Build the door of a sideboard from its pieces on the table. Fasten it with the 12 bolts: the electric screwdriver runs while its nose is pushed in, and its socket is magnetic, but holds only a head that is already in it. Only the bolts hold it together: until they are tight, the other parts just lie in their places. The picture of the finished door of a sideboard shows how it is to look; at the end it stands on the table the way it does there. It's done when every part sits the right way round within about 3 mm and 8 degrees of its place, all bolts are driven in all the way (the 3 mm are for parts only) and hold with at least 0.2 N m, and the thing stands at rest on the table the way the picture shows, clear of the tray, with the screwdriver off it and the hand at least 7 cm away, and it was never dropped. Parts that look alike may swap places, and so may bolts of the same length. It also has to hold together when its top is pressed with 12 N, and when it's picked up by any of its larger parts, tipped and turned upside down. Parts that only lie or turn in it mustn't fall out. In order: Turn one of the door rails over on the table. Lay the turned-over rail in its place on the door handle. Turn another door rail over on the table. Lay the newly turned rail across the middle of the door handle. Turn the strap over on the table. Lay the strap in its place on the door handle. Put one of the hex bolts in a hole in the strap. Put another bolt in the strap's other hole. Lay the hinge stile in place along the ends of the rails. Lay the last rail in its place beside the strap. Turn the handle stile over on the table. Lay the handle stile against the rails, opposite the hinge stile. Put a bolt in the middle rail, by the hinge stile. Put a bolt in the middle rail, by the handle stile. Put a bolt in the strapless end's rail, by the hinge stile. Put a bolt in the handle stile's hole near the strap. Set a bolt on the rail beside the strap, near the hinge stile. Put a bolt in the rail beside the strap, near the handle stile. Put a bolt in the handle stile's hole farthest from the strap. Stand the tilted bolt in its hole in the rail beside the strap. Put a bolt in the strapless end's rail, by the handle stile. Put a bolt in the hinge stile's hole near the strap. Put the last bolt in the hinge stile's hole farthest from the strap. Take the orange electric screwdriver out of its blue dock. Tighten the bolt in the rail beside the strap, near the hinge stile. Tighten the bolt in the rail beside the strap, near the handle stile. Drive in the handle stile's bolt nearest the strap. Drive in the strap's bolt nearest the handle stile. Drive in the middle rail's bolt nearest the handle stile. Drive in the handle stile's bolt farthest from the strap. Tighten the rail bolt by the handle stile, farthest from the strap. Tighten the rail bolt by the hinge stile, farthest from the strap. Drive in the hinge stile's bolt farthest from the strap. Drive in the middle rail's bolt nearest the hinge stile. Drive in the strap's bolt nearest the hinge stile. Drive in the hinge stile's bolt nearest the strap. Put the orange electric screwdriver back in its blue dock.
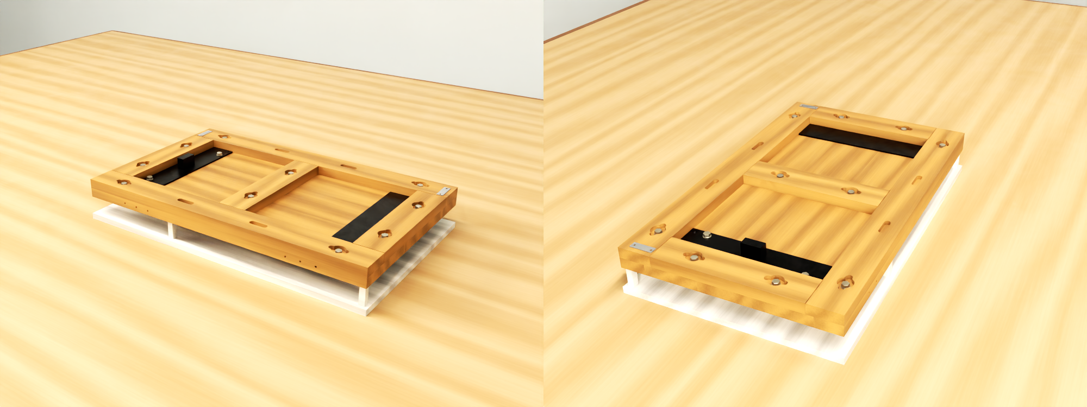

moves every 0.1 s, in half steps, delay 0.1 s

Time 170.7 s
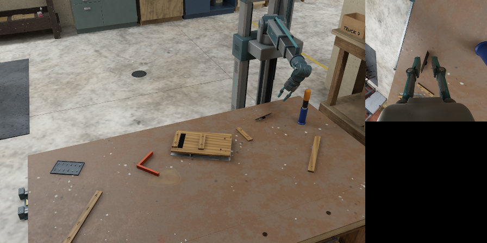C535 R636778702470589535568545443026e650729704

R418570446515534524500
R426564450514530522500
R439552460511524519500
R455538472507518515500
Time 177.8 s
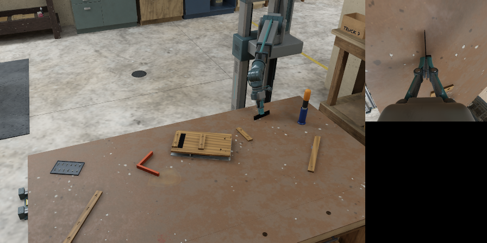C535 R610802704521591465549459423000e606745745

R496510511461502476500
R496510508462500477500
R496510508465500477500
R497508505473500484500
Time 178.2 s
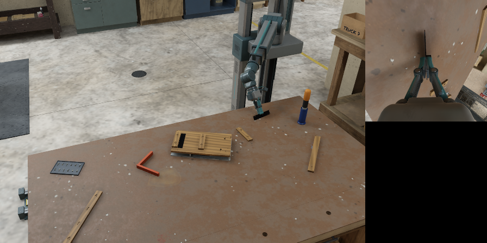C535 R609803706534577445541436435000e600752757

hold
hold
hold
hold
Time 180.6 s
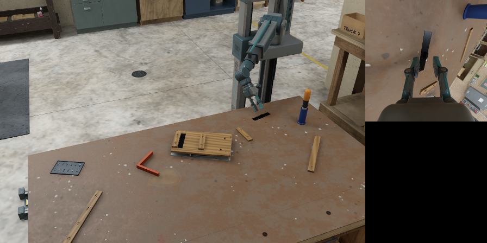C535 R606798710542576450561435454032e594749759

R505494493507462523500
R505496493507460523500
R505496493505460525500
R504494492505460525500
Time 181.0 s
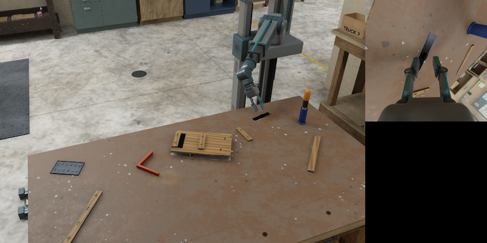C535 R607797709541583462578447467032e595745751

R505496493507462523500
R505496493508462525500
R503494495508462525500
R505494493505462525500
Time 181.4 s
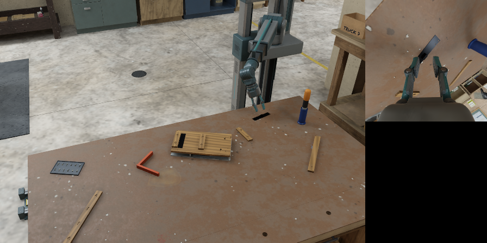C535 R608796707535590476591461488032e599740742

R504494492505462525500
R504494492507462523500
R504494492507460523500
R503494495507460523500
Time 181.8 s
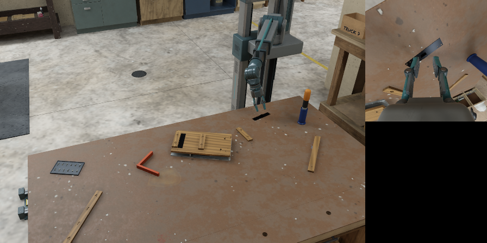C535 R609795706527595484596473505032e602738737

R505496493505460525500
R502496493505462525500
R504496492505462525500
R502494490507462523500
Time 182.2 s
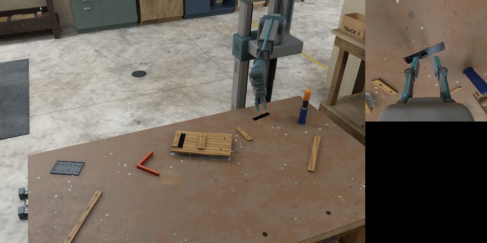C535 R609795705516598493595486527032e608736732

R504494492507462523500
R502496493507466523500
R502498496504474517500
R502498499
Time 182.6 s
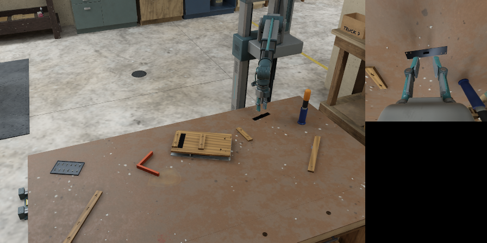C535 R610793703503600499588498547032e614734728

hold
hold
hold
hold
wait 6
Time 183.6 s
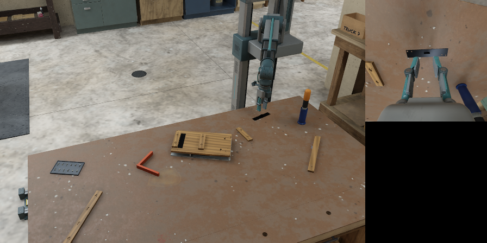C535 R610793703499600500585501553032e616734727

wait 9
R502512499
R504530499500498500500
R506546498
R505552496
R503546495500498500500
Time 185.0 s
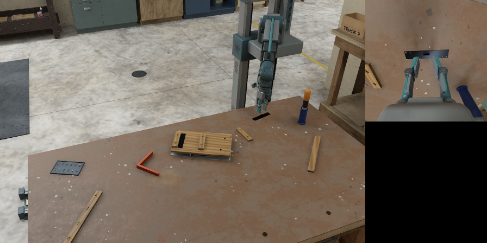C535 R610797703499600500585501553032e617737727

R503538497
R503524500
hold
hold
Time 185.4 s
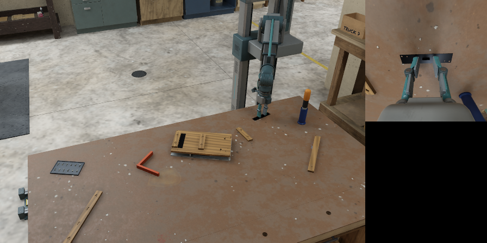C535 R611804702499600500584501554032e617744726

R500500500
R500500500500500500477
hold
hold
hold
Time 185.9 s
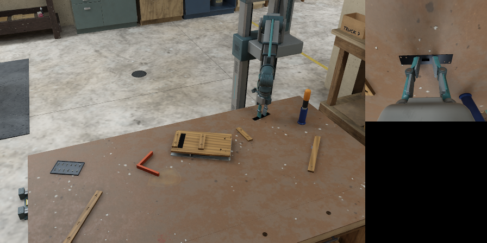C535 R611805702499600500584501554023e617744726

hold
hold
hold
hold
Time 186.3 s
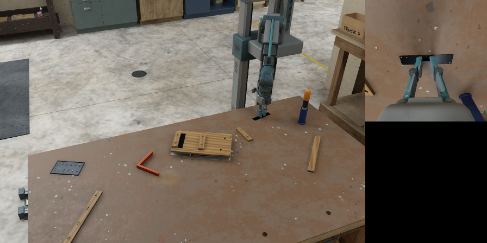C535 R611805702499600500584501554016e617744726

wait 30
R501486502
R505468506
R517458523
R535462544
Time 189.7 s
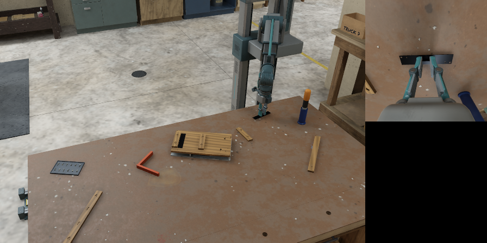C535 R611802703499600500584501554016e617742727

R554476567
R570488582
R579494587
R584494589
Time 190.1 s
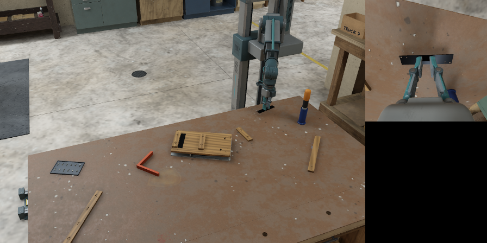C535 R622798716499600500584501554016e627737740

R581496586
R576498583
R564500569
R548500554
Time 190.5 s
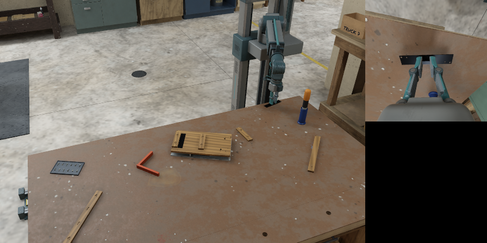C535 R635797730499600499584501554016e638736755

R528500534
R514500517
hold
hold
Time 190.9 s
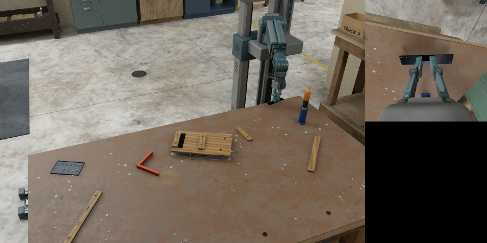C535 R639797734499600500584501554016e641736759

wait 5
B500498500
B500495500
B499491500
B499487500
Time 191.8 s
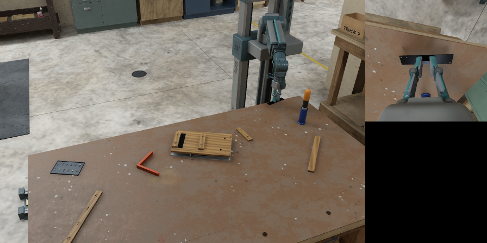C535 R638797734499600500584501554016e640736759

B500483500
B500480500
B500476500
B500472500
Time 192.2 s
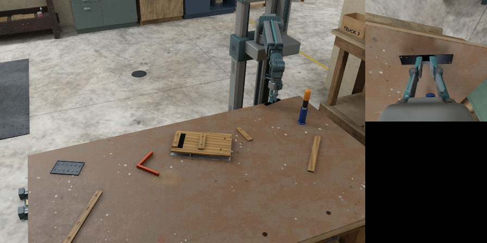C535 R631797731499600500584501554016e632736756

B500468500
B499465499
B499461499
B500458500
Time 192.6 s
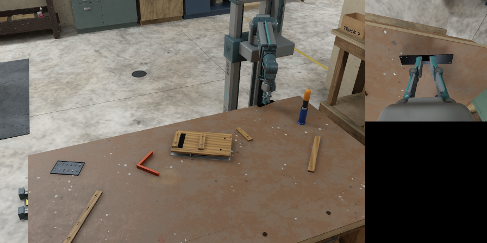C535 R620797728499600500584501554016e622736752

B500454500
B499451500
B499448500
B500445500
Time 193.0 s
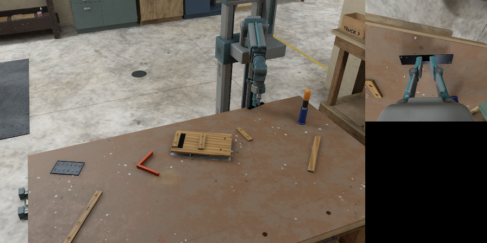C535 R603797721499600500584501554016e605736746

B500442499
B499440499
B499437500
B500435500
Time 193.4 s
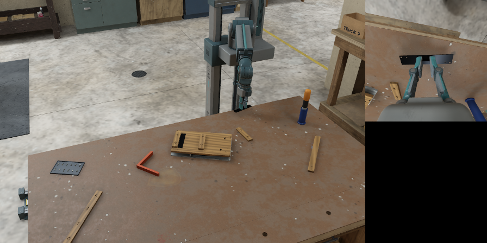C535 R580797713499600500584501554016e582736738

B500432500
B499430499
B499428499
B500427499
